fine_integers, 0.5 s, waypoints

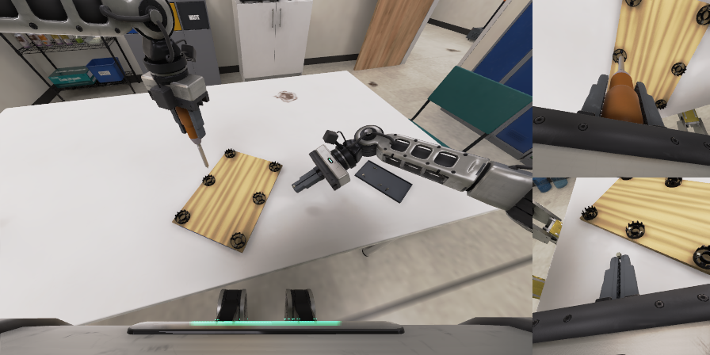R 395 -87 64, -29 80 -52, 94 34 0, 2. L 467 176 199, -1 0 -100, -39 -92 0, 37. Base. Head 0 52. Camera 115 0 464, 62 0 -79, 0 -100 0
39473,-8728,6365,-12638,-18117,-7104,159,46651,17555,19914,30754,-6317,-150,3658,0,0,0,-16,9080

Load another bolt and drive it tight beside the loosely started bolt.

39462,-8758,6421,-12691,-18092,-7125,0,46529,17509,16909,30763,-6322,-191,2677,-44,0,-3,-3,9060
